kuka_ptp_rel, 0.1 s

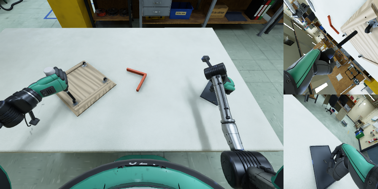R joints 16 13 0 92 -28 -93 75, 483 -403 26, 2 -8 -100, 18 -98 8, 2, tips 18 34 106, 18 59 108, 6 44 74, -10 40 66, -22 39 60. L joints -43 57 22 126 -23 2 -19, 461 341 194, 96 27 -9, -25 95 17, 0, tips 35 -64 102, 20 -38 67, 5 -37 67, -10 -33 62, -22 -32 59. Torso joints 280. Base. Head 0 52. Camera 112 0 561, 54 0 -84, 0 -100 0

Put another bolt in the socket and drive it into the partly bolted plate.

R: PTP_REL {A1 0.77, A2 -0.47, A3 0.00, A4 -1.28, A5 -0.71, A6 -0.43, A7 1.18}
R: GRIP(2.4)
